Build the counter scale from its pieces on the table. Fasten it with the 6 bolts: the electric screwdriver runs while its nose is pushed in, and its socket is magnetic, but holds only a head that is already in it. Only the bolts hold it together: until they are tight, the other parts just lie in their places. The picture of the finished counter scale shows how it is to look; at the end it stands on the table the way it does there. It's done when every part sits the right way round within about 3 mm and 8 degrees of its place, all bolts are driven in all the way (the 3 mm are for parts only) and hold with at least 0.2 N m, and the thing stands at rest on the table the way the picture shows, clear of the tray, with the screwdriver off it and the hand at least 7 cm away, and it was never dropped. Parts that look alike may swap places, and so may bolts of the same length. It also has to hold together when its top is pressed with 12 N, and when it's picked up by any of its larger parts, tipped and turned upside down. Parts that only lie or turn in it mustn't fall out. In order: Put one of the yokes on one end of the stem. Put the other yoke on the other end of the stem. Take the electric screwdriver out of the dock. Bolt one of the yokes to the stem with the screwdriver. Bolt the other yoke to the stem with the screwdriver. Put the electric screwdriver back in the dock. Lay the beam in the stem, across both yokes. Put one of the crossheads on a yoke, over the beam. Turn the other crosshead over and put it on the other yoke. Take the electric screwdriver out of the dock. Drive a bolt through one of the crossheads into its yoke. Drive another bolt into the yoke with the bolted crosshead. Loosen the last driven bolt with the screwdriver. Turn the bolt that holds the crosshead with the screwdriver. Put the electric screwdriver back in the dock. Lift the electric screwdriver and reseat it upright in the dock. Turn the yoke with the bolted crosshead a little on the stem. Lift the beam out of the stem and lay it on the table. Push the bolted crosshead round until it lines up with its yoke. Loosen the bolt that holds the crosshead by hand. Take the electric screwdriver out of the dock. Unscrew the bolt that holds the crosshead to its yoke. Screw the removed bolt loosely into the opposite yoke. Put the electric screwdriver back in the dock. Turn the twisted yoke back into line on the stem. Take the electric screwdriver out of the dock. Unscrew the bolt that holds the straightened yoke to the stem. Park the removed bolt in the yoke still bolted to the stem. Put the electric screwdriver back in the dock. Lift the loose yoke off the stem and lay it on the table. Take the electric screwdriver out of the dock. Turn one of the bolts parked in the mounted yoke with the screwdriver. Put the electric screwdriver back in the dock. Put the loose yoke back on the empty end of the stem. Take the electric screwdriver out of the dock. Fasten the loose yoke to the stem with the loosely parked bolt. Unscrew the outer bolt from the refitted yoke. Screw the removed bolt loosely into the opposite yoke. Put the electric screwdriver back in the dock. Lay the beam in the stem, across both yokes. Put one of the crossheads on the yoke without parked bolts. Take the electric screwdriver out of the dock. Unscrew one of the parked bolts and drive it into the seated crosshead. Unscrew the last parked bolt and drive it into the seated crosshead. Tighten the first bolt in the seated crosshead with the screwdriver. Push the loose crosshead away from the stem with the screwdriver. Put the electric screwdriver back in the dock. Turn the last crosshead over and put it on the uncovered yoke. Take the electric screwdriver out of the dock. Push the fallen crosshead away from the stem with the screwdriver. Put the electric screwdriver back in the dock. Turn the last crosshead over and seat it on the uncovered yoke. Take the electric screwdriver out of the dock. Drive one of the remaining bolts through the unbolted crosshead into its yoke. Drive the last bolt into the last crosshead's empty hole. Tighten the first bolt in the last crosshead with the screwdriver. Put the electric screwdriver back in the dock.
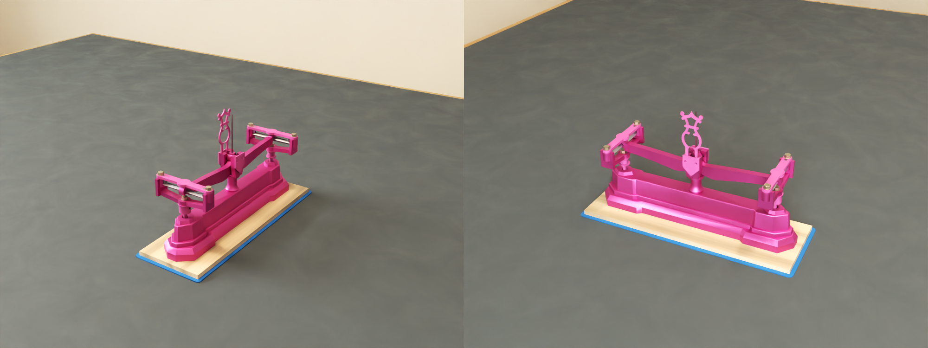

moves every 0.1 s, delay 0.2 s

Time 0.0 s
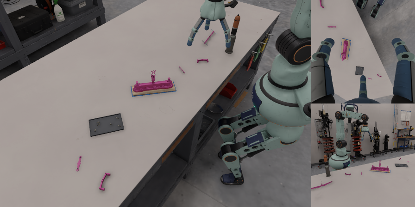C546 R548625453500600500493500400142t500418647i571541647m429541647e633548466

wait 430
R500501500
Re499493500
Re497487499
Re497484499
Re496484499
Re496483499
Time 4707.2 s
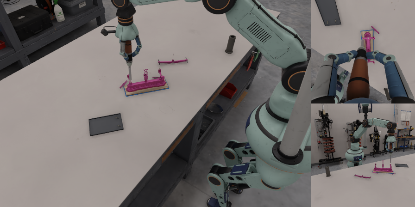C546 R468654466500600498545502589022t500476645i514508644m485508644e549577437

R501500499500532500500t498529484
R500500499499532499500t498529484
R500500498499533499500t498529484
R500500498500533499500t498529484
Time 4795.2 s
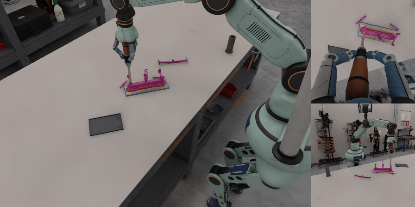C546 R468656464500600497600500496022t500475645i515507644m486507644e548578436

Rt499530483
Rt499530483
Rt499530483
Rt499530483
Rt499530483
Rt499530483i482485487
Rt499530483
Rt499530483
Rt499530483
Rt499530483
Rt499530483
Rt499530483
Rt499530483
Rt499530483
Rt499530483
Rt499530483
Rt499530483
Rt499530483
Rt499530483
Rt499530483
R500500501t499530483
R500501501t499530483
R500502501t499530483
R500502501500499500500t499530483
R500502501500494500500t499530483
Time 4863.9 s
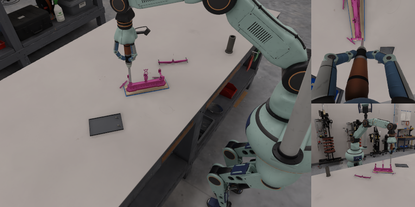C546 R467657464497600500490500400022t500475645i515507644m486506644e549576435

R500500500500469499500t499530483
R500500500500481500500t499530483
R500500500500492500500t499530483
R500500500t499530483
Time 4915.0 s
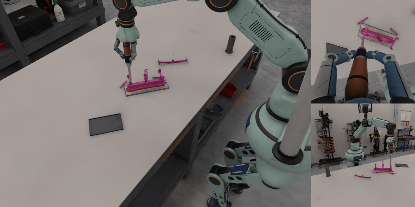C546 R468656465497600499600503506022t500475645i514507644m486506644e550575436

hold
hold
hold
hold
hold
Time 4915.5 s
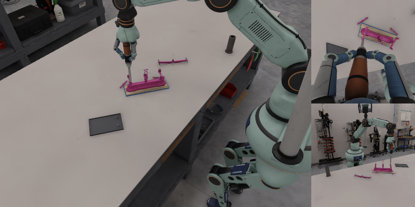C546 R468656465498600498600503506022t500475645i514507644m486506644e550575436

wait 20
R500498500
R500497500
hold
R500499499
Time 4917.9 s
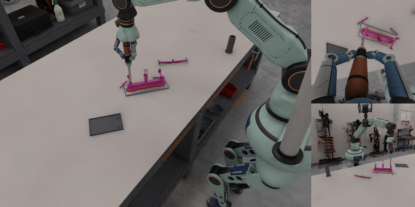C546 R468655465498600498600503506022t500475645i514507644m486506644e550575436

R500500499
R500501500
R500502500
R500502500
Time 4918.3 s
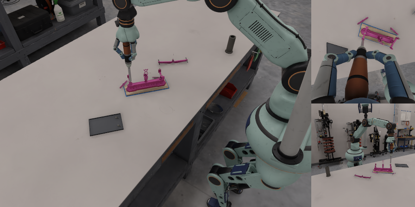C546 R468656465498600499600503506022t500475645i514507644m486506644e550575436

R500499500i477481481
hold
hold
hold
hold
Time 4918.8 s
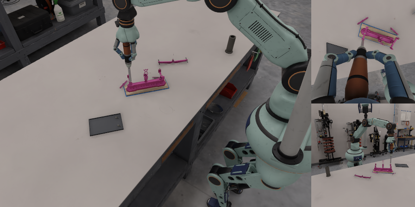C546 R468656465498600498600503506022t500475645i515507644m486506644e550575436

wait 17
Rm523481481
hold
hold
hold
hold
hold
R500500500500496500500
R500500501500489500500
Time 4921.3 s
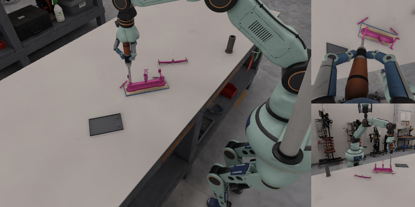C546 R468656465498600498600503506022t500475645i515507644m486506644e550575436

R500500502500477500500
R499501502500465500500
R499500502500459500500
R499500502500456500500
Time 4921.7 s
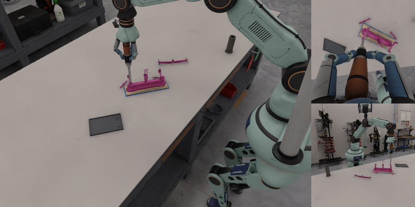C546 R468656465498600498595503532022t500475645i515507644m486506644e549577437

R499500502500456500500
R499500502500456500500
R498500501500455500500
R498499500500455500500
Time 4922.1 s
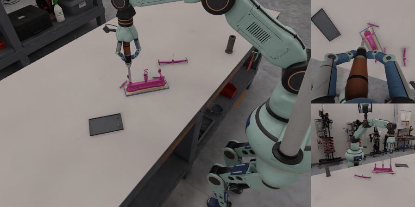C546 R468656466499600497562503578022t500475645i515507644m486506644e548578437

R497498500500456500500
R497499500500456500500t500531482
R498499499500455500500
R498499499500456500500t500530483
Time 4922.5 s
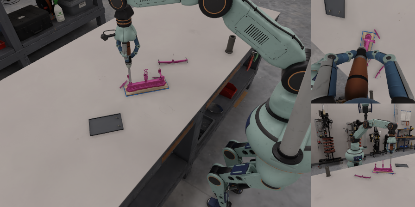C546 R466656466502600497490503599022t500475645i515507644m486506644e546582437

R498499499500456500500
R498499498500456500500
R499499498500456500500
R499499497500456500500
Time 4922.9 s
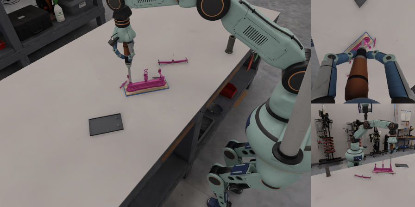C546 R465656466503600499430503571022t500475645i515507644m486506644e545583437

R499498497500456500500
R500498497500456499500
R500498498500456499500m522480481
R500498498500455500500t500531482
